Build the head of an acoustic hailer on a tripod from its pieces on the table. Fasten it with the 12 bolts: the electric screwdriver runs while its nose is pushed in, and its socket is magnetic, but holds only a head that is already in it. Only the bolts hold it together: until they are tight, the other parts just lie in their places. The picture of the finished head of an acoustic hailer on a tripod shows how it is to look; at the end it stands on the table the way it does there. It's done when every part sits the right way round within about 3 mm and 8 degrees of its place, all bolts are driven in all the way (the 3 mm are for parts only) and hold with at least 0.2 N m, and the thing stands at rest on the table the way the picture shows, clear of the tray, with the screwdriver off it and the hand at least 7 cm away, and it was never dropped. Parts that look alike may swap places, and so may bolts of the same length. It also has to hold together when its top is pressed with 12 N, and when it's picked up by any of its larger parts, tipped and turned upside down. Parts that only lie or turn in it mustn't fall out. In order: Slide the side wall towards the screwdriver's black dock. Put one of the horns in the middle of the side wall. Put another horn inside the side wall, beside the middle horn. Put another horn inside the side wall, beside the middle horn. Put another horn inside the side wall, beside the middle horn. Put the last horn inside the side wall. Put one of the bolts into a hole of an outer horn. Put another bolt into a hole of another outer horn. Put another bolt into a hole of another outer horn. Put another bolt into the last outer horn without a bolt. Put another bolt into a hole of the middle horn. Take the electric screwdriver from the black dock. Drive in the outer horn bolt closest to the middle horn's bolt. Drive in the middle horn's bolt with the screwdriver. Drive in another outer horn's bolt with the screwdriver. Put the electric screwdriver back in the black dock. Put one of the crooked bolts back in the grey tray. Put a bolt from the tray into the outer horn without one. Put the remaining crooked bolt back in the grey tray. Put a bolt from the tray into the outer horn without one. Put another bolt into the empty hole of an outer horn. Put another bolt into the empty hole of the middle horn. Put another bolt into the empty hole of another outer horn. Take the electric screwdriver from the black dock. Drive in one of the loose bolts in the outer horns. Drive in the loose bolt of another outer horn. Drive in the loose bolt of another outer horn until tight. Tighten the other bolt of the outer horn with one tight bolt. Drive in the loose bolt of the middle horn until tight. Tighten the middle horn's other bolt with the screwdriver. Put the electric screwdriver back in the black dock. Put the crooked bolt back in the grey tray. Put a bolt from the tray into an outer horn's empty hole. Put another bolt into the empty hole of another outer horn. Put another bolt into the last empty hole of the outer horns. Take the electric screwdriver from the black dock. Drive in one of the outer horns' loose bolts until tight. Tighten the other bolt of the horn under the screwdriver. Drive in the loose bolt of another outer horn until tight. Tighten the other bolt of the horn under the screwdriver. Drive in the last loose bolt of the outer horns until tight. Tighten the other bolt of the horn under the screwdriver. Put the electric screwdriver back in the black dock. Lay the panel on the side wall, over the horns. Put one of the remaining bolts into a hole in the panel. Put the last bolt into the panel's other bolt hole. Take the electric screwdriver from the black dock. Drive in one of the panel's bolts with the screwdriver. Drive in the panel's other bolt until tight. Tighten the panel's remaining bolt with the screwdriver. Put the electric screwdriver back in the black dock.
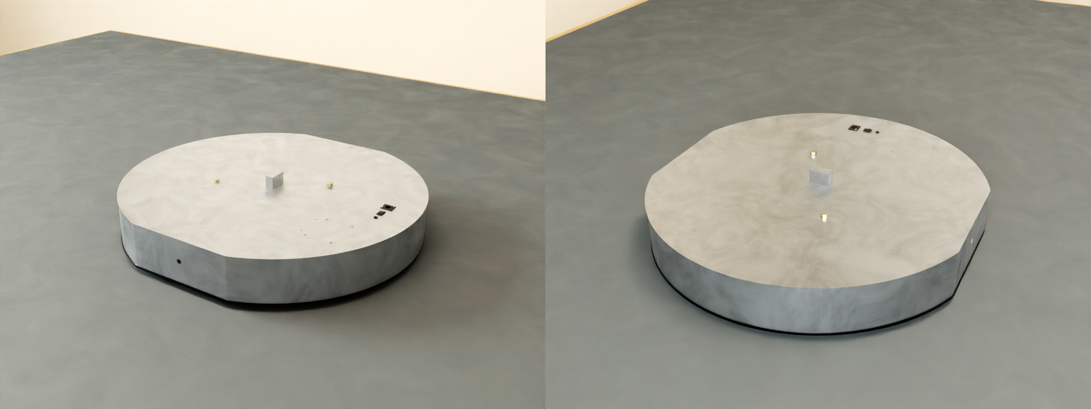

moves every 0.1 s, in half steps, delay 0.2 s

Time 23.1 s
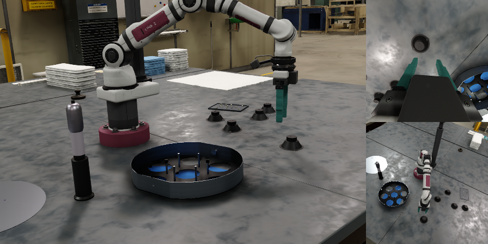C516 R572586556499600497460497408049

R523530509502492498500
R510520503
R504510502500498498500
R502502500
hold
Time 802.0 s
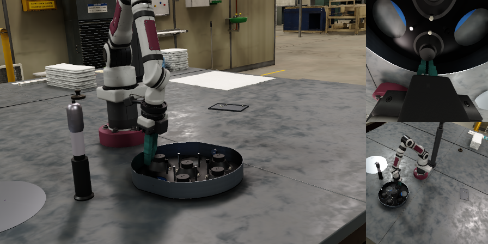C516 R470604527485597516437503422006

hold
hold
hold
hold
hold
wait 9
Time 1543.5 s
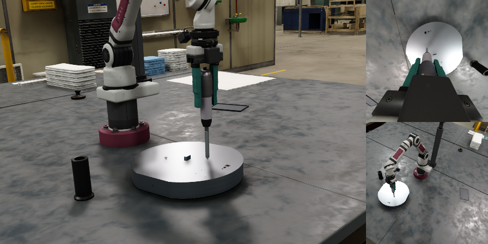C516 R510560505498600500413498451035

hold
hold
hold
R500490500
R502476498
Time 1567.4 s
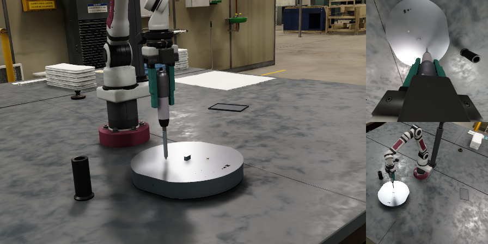C516 R483560509498600499413498451035

R500500500
hold
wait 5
R500504500
R500508500
R500508500
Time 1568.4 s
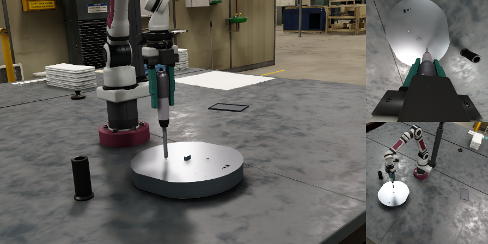C516 R483560509498600499413498451035

hold
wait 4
R500500500
hold
R500500500
hold
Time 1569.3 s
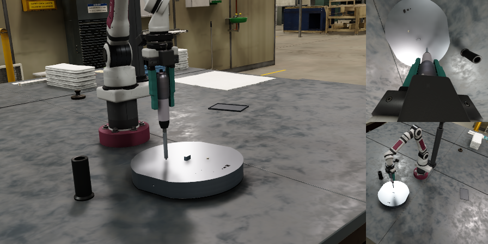C516 R483561509498600499413498451035

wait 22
R500504500
R500506500
hold
hold
R500506500
hold
hold
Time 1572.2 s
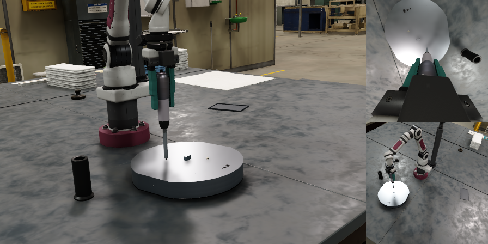C516 R483561509498600499413498451035

hold
R500506500
hold
R500506500
R500506500
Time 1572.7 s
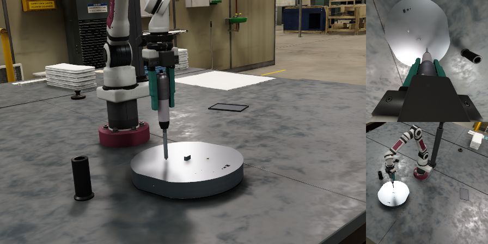C516 R483561509498600499413498451035

hold
R500506500
hold
R500506500
hold
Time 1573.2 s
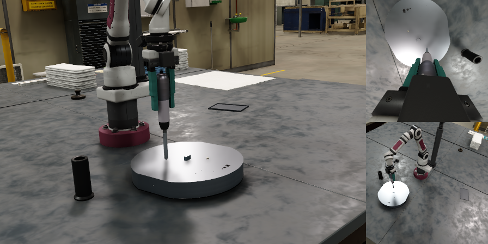C516 R483562509498600499413498451035

R500506500
hold
R500506500
hold
R500506500
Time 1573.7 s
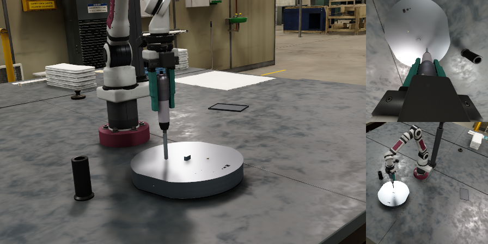C516 R483562509498600499413498451035

hold
R500506500
hold
hold
R500506502
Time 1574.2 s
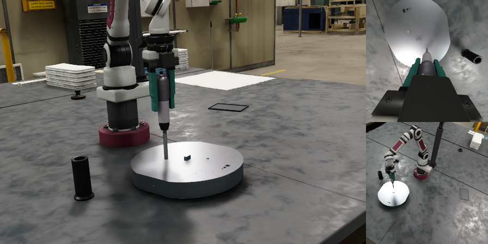C516 R483562509498600499413498451035

hold
hold
R500506500
hold
hold
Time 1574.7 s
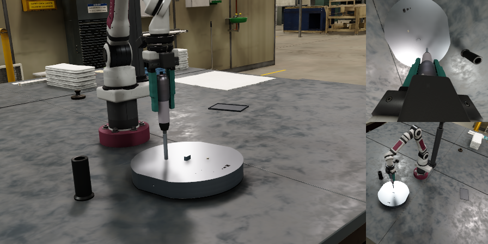C516 R483562509498600499413498451035

hold
R500508500
hold
R500506500
hold
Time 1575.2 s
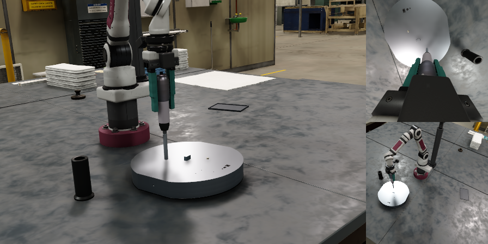C516 R483562509498600499413498451035

hold
hold
hold
hold
hold
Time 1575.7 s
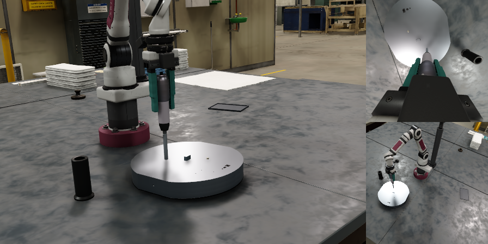C516 R483562509498600499413498451035

hold
hold
hold
hold
hold
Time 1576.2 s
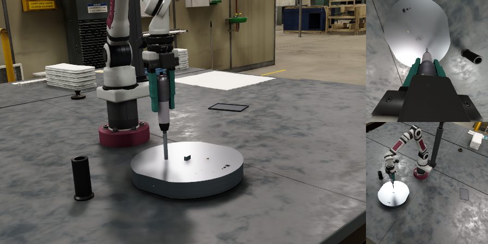C516 R483562509498600499413498451035

hold
hold
hold
hold
hold
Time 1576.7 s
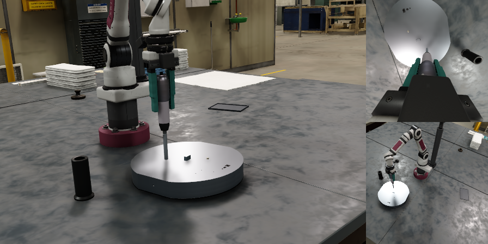C516 R483562509498600499413498451035

hold
hold
hold
hold
hold
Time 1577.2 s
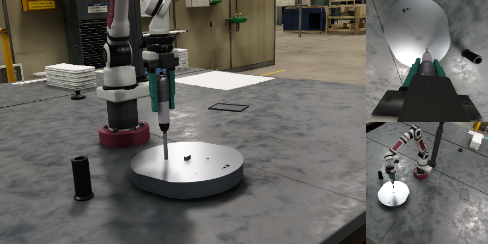C516 R483562509498600499413498451035

hold
hold
hold
R500500500
R500496500
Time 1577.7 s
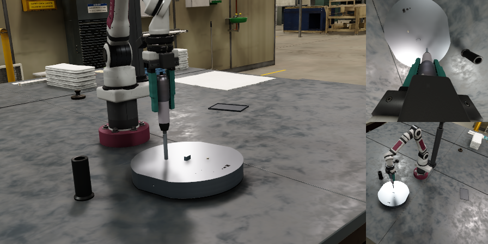C516 R483562509498600499413498451035

R500494500
hold
hold
hold
hold
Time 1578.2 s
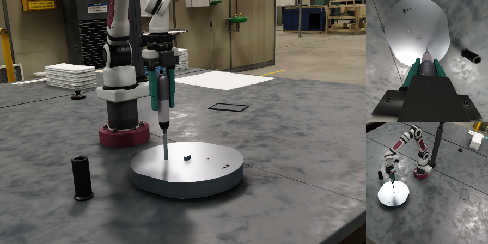C516 R483561509498600499413498451035

hold
hold
hold
hold
hold
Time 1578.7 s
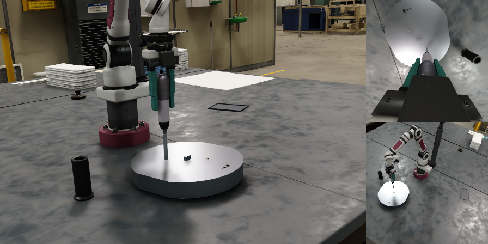C516 R483561509498600499413498451035

hold
hold
hold
hold
hold
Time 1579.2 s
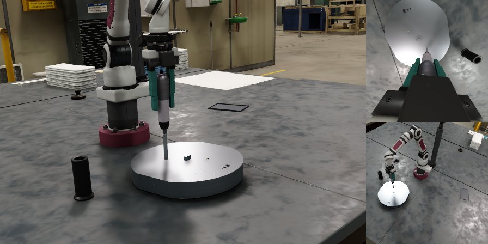C516 R483561509498600499413498451035

hold
hold
hold
hold
hold
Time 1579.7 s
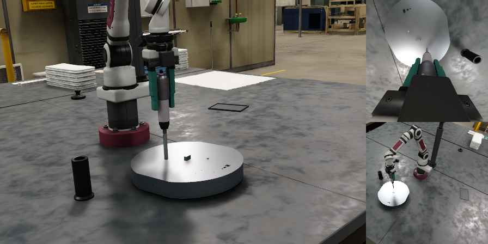C516 R483561509498600499413498451035

hold
hold
hold
hold
hold
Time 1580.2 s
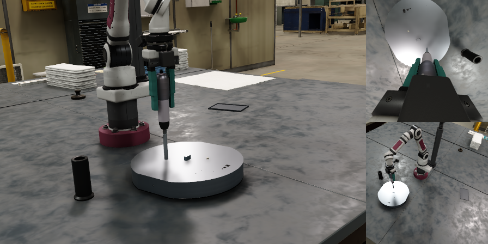C516 R483561509498600499413498451035

hold
hold
hold
hold
R500498500
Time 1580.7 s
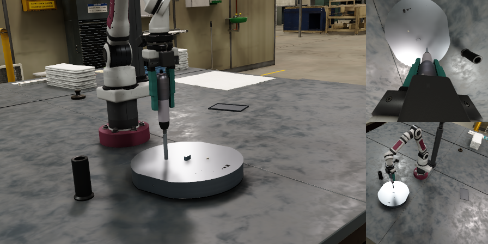C516 R483561509498600499413498451035

R500484500
R506468500
R530458496
R560462494
R582474493
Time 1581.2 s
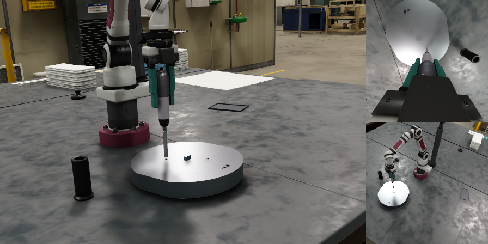C516 R484557509498600499413498451035

R590486493
R584494491
R574500492
R552512493
R530524496
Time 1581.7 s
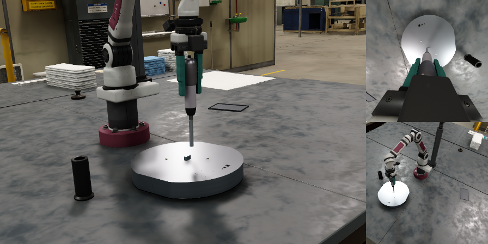C516 R504553507497600499413497451035

R512528497
R504524500
R500512500
hold
hold
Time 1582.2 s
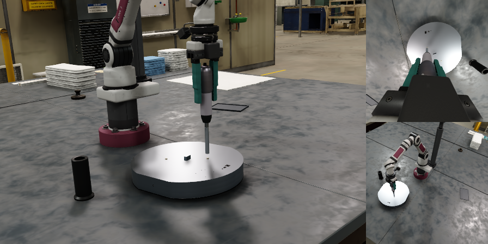C516 R510559506498600499413498451035

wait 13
R500500500
R500504498
R500506498
hold
hold
